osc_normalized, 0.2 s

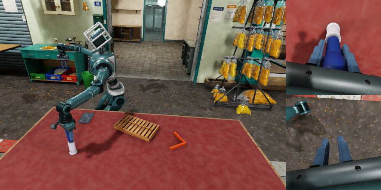R 400 -250 1035, 0 0 -100, 99 -13 0, 20. L 344 745 895, 0 0 -100, 51 -86 0, 36. Base. Camera 203 1649 1625, -31 -83 -47, -94 33 3

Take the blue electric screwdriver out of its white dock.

[0.000, 0.000, 0.000, 0.000, 0.000, 0.000, 0.64, 0.001, 0.002, 0.120, 0.000, 0.000, 0.000, 1.00, 0.000, 0.000, 0.000]
